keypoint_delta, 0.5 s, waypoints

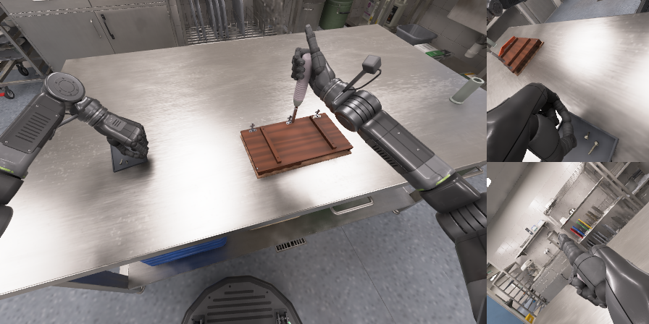R 104 255 506, -96 -6 28, 29 -15 95, 0, tips 67 94 80, 22 37 71, 5 32 65, -11 29 61, -28 39 72. L -310 477 355, -1 100 -3, -98 0 17, 0, tips 17 -38 106, 19 -51 108, 7 -43 71, -10 -41 63, -21 -39 57. Base. Camera 490, 1 81 58, 100 -1 0

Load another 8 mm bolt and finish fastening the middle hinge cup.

R517523429502462488503450484t497502500i500502495m500503493r500503495l500500497 L491498442562491560557486547t500500500i500501499m500500500r500500500l500500500 B500500500
